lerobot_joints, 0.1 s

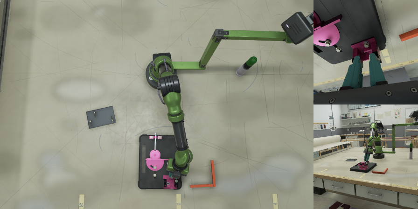R joints -5 31 8 95 -39 40 36, 531 56 112, 42 -13 -90, 24 97 -3, 19. Camera 417 -34 1364, -18 1 -98, 0 100 1
{"j1.pos": -5.1, "j2.pos": 30.9, "j3.pos": 7.6, "j4.pos": 95.4, "j5.pos": -39.5, "j6.pos": 39.8, "j7.pos": 35.9, "grip.pos": 20}

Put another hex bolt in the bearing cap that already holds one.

{"j1.pos": 2.0, "j2.pos": 28.7, "j3.pos": 11.5, "j4.pos": 95.5, "j5.pos": -36.3, "j6.pos": 50.1, "j7.pos": 19.5, "grip.pos": 34}
